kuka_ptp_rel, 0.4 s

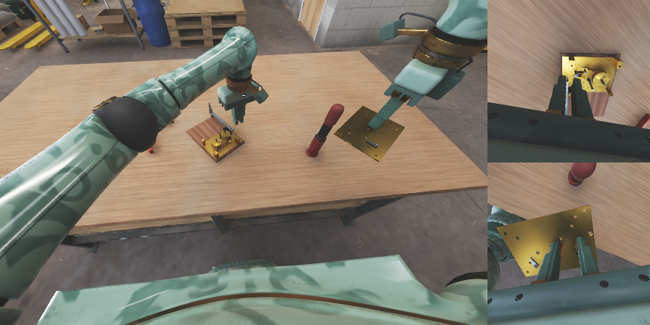R joints 130 70 -102 120 -116 121 -29, 417 -325 263, 0 0 -100, 61 -79 0, 25. L joints 89 -8 -69 47 106 -123 -60, 594 -25 123, 0 4 -100, -44 90 4, 10. Torso joints 248. Base. Camera 175 -6 508, 54 -5 -84, -9 -100 0

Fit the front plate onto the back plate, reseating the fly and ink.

R: GRIP(0.0)
L: PTP_REL {A1 1.11, A2 3.70, A3 -1.21, A4 0.45, A5 2.59, A6 1.55, A7 31.62}
L: GRIP(9.9)
